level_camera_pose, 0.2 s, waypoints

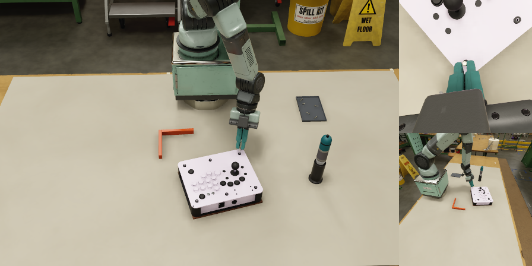R 139 1076 1044, -10 91 -40, -97 0 25, 6. Camera 1168, 0 70 72, 100 0 0
R535769511490591460403500525006

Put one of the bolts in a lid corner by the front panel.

R535770511490591460403500525000
